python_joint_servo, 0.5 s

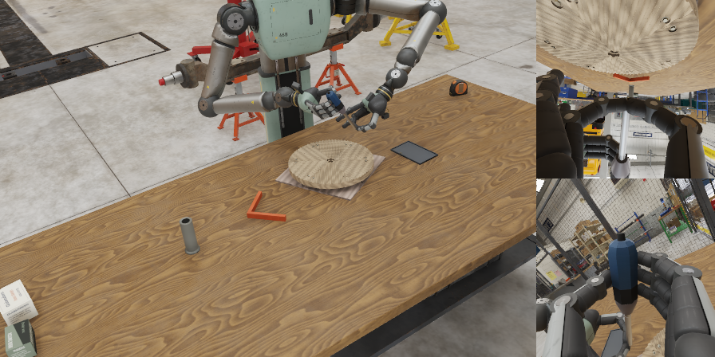R joints 6 29 -44 124 19 -14 139, 565 -18 1040, 86 49 16, 50 -71 -50, 25, tips 0 -23 145, 23 20 147, 0 19 146, -23 19 146. L joints 77 55 -99 107 -25 10 -25, 545 68 905, 21 -77 -60, 97 26 0, 0, tips 0 9 129, 23 -79 145, 0 -4 131, -23 -79 144. Torso joints 723. Base. Camera 2112 -591 1801, -83 17 -53, 27 96 -11
right.servo_j([0.101, 0.514, -0.762, 2.157, 0.335, -0.246, 2.428])
right.gripper.move(0.025)
right.move_thumb(0.000, -0.023, 0.145)
right.move_index(0.023, 0.020, 0.147)
right.move_middle(0.000, 0.019, 0.146)
right.move_ring(-0.023, 0.019, 0.146)
left.servo_j([1.346, 0.957, -1.733, 1.872, -0.435, 0.183, -0.433])
left.gripper.move(0.000)
left.move_thumb(0.000, 0.009, 0.129)
left.move_index(0.023, -0.079, 0.145)
left.move_middle(0.000, -0.004, 0.131)
left.move_ring(-0.023, -0.079, 0.144)
torso.move(0.723)
base.move(0.000, 0.000, 0.000)

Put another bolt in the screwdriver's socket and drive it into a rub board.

right.servo_j([0.099, 0.511, -0.767, 2.152, 0.334, -0.244, 2.425])
right.gripper.move(0.010)
right.move_thumb(0.000, 0.008, 0.130)
right.move_index(0.023, 0.002, 0.140)
right.move_middle(0.000, 0.001, 0.140)
right.move_ring(-0.023, -0.001, 0.138)
left.servo_j([1.338, 0.960, -1.734, 1.868, -0.425, 0.187, -0.446])
left.move_thumb(0.000, 0.006, 0.127)
left.move_index(0.023, -0.086, 0.141)
left.move_middle(0.000, 0.000, 0.128)
left.move_ring(-0.023, -0.086, 0.141)
